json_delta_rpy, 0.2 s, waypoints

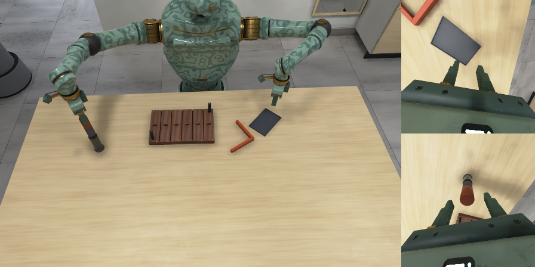R 589 -497 243, 0 0 -100, -86 -51 0, 70. L 426 337 124, 0 0 -100, -94 33 0, 40. Base. Camera 1361 -21 1190, -58 0 -82, 2 100 -1

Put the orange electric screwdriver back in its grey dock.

{"right": {"position": {"x": 1.1, "y": -0.2, "z": 32.7}, "rotation": {"roll": -0.1, "pitch": 0.1, "yaw": 0.0}}, "base": {"forward": -0.1, "left": 0.0, "turn_left": 0.0}}
